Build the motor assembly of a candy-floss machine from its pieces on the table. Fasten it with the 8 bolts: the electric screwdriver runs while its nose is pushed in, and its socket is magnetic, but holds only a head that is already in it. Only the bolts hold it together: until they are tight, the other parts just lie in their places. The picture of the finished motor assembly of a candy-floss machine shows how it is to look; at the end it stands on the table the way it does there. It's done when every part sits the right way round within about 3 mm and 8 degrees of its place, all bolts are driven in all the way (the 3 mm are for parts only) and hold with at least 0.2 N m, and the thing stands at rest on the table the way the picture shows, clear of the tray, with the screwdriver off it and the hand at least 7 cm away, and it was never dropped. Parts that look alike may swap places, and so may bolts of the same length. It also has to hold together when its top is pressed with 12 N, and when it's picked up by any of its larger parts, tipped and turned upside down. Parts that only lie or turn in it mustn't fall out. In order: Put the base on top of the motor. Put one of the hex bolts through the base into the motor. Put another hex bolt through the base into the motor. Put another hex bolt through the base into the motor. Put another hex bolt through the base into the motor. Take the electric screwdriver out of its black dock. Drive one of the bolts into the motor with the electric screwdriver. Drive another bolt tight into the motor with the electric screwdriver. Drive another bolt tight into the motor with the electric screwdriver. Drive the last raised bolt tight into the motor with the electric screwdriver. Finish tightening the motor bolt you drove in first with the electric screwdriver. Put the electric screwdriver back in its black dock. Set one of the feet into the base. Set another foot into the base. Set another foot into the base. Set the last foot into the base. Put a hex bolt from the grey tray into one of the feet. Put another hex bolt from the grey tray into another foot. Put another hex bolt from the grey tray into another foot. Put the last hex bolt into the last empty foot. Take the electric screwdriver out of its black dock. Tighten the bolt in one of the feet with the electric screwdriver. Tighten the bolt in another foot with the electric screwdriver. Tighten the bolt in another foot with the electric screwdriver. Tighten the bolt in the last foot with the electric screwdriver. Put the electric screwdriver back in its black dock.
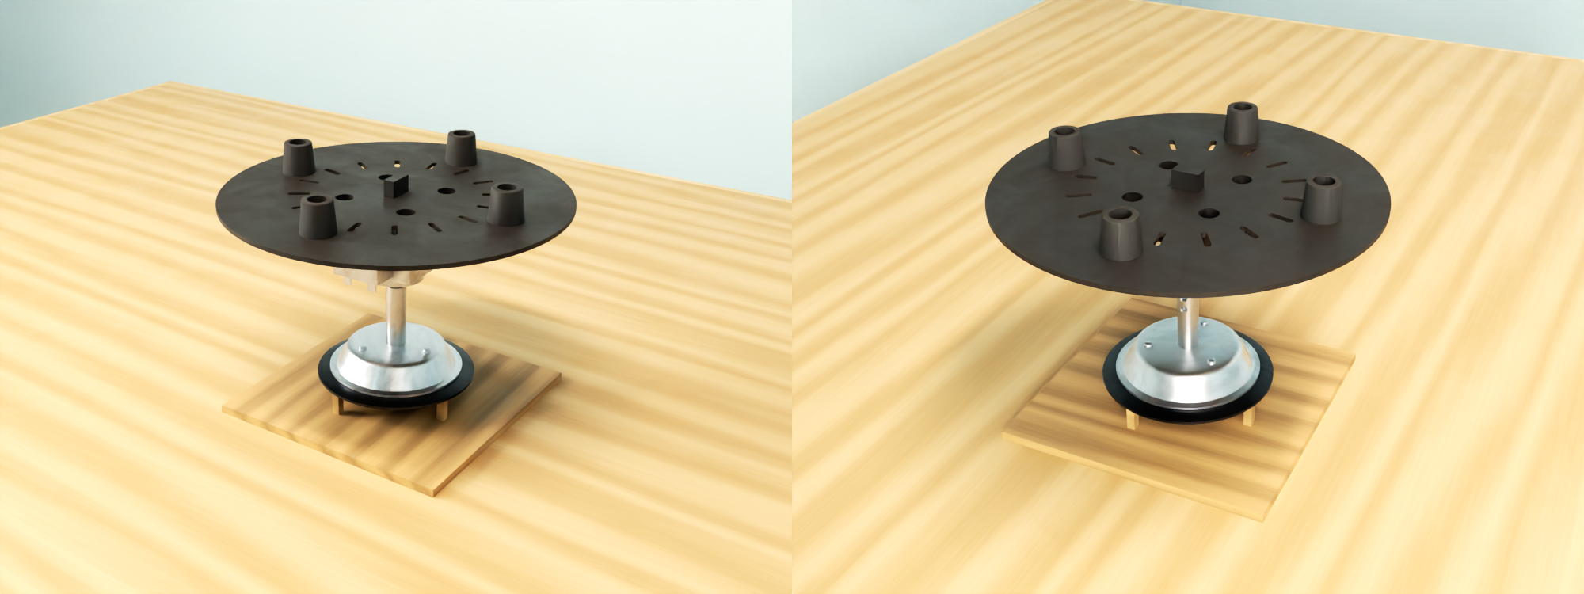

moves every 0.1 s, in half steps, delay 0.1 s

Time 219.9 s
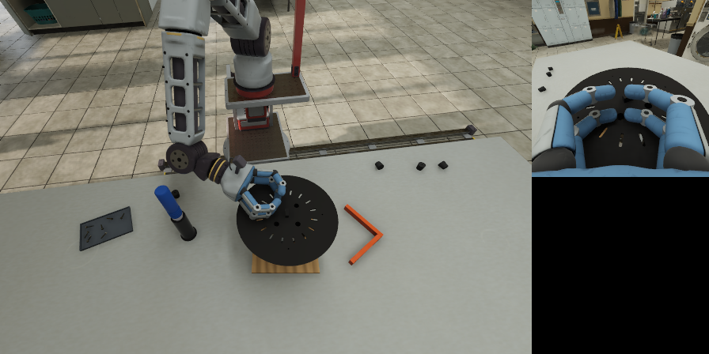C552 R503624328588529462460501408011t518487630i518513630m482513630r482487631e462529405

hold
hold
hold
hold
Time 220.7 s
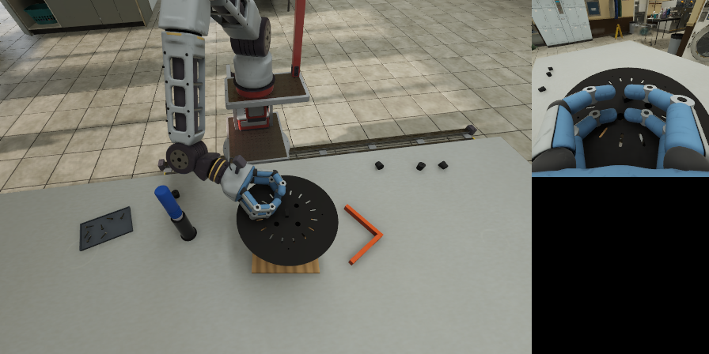C552 R503624328588529462460501408011t518487630i518513630m482513630r482487631e462529405

hold
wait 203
R500492500
R500480500
R500468504502500501500
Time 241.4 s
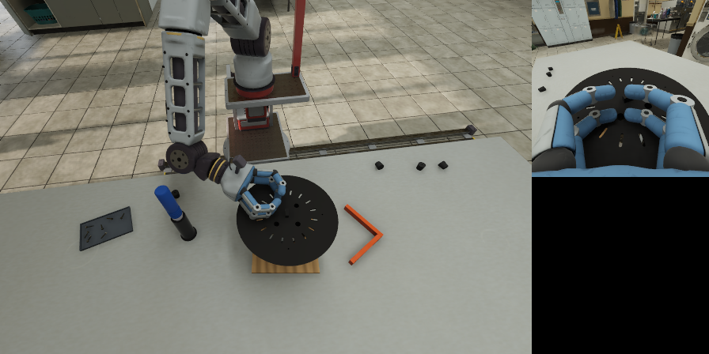C552 R503622328588529462460501408011t518487630i518513630m482513630r482487631e462528406

R498466512504498505500
R487462523511494509500
R470458533517494514500
R447456537520494518500
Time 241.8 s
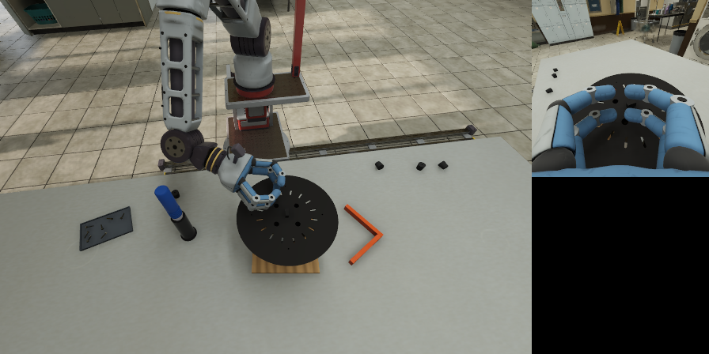C552 R501615332588535466462505407011t518487630i518513630m482513630r482487631e462519414

R425460536521494521500
R407468530519496520500
R399472524517498519500
R396480517517500519500
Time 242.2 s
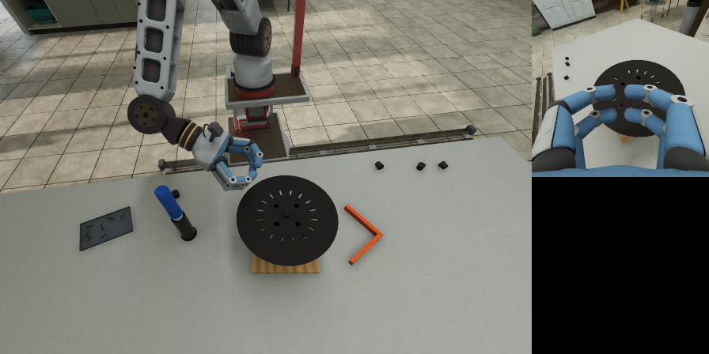C552 R484607339582551475464512408011t518487630i518513630m482513630r482487631e457513423

R394486516515502518500
R393490515514502517500
R393492511513502519500
R394498509513504519500
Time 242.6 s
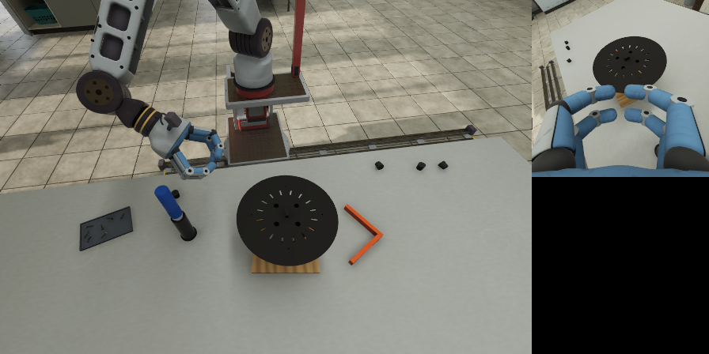C552 R460604343574564480461517410011t518487630i518513630m482513630r482487631e450513426

R395504508513504519500
R396508506514504517500
R394510500511506518500
R395516499511508518500
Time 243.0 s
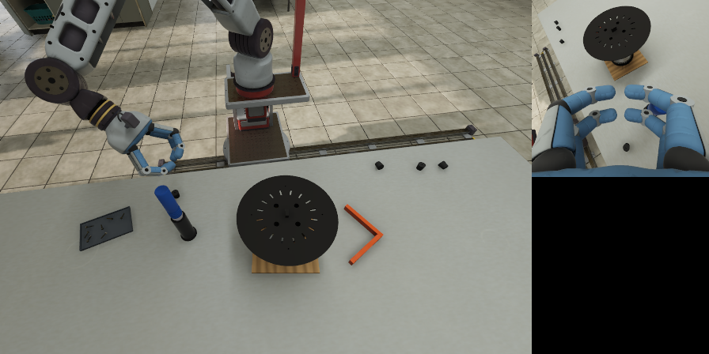C552 R437605344565574484455520413011t518487630i518513630m482513630r482487631e442518425

R396520497510508519500
R397528495510508519500
R400534494510508519500
R405540490510510519500
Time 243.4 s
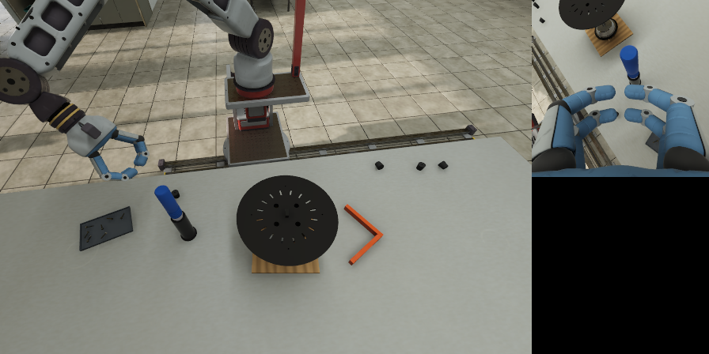C552 R414611343553584486447520417011t518487630i518513630m482513630r482487631e433526422

R409544490509510521500
R410550489508510523500
R411558487508512523500
R418568484508514523500
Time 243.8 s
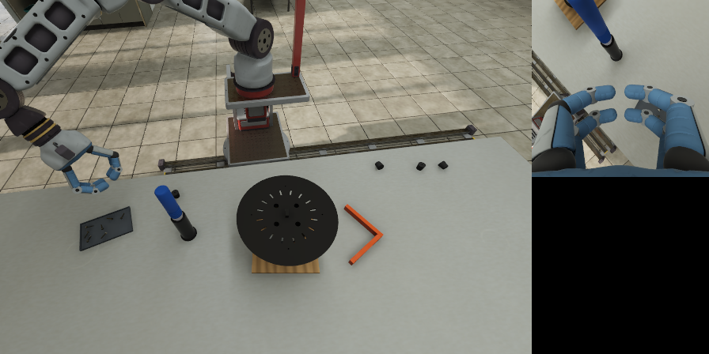C552 R393621341539591489439516423011t518487630i518513630m482513630r482487631e425537417

R427576482508514523500
R440582480508512523500
R449590476506512522500
R460592473506514522500
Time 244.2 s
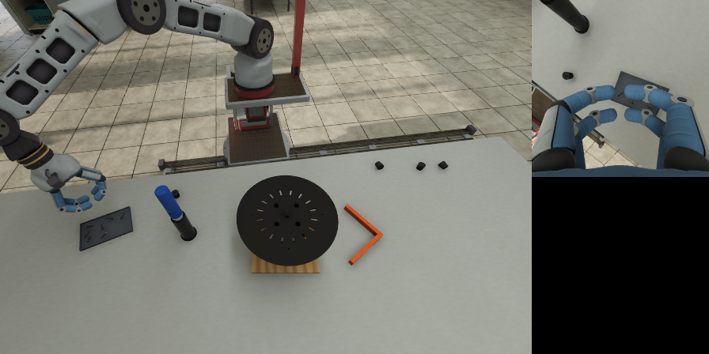C552 R377638337523597492429511430011t518487630i518513630m482513630r482487631e421551411

R471590474504512521500
R481582476504510518500
R488570480503510515500
R496552486500506512500
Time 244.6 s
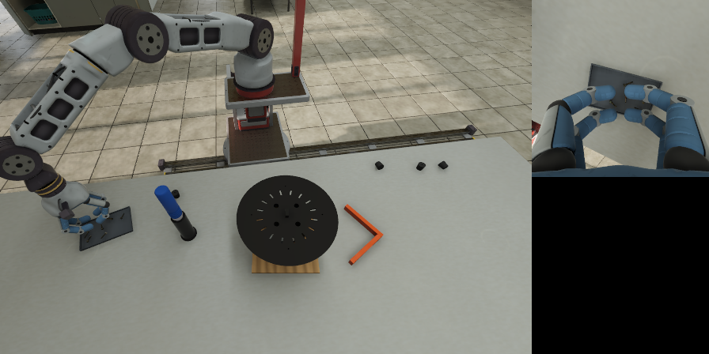C552 R371656332509599494423503437011t518487630i518513630m482513630r482487631e420563406

R498524495
hold
hold
hold
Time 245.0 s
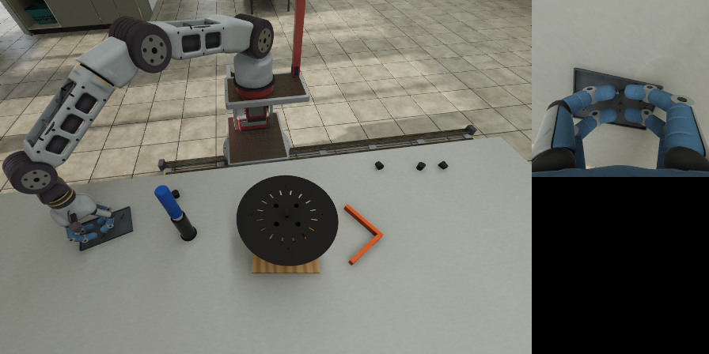C552 R370661331505600494421500438011t518487630i518513630m482513630r482487631e421564405

hold
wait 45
R500504500
R502514501
R502524501
